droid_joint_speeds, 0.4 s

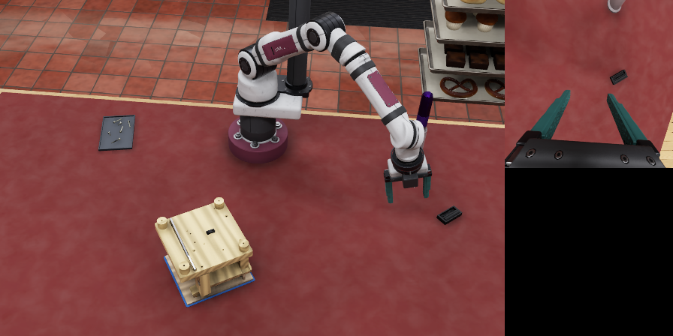R joints -46 44 78 -2 72 8, 282 392 129, -22 17 -96, -13 97 20, 71. Camera 1340 169 1224, -71 -10 -70, -13 99 -1

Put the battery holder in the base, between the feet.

[-0.55, 0.53, -0.78, -0.54, 0.20, -0.04, 0.11]
